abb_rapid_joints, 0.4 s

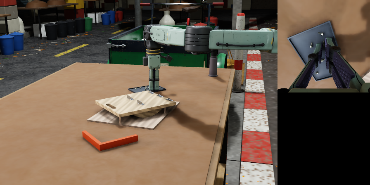R joints -29 93 93 85 86 87 103, 790 -132 20, 0 0 -100, -37 93 0, 6. Torso joints 604. Base. Camera 386 1511 483, 27 -92 -28, -96 -27 -2
MoveAbsJ [-29.1,93.2,93.1,84.6,86.3,87.2,103.1], vmax, fine, tool0;
g_MoveTo 6.2;
Set_torso [603.8];
Set_base [0.0,0.0,0.0];

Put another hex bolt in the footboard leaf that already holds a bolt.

MoveAbsJ [-29.4,94.6,91.9,84.3,85.1,88.5,103.4], vmax, fine, tool0;
g_MoveTo 3.7;
